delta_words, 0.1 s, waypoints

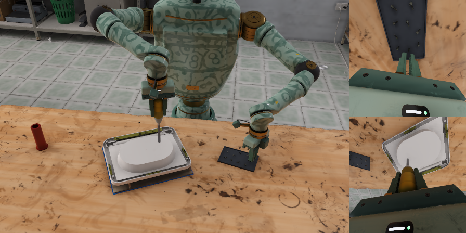R -58 692 945, 0 100 0, -99 0 -14, 33. L 308 903 934, 0 100 0, 68 0 73, 9. Base. Camera 937, 0 60 80, 100 0 0

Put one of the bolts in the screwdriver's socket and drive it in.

R up 1 tipaway 0 close 33 L up 1 away 1 tipaway 0 open 1 B500500501
